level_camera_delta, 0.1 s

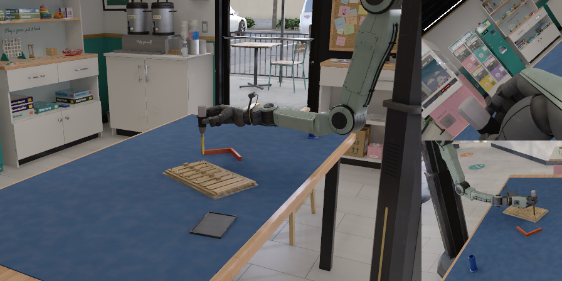R -30 443 1811, -90 22 -38, -40 -5 92, 23, tips 20 37 148, 31 80 149, 8 79 148, -13 51 68. Base. Camera 637, 0 28 96, 100 1 0

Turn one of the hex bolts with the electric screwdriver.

R491508493500497500485t505534486i498482494m499484493r500500500
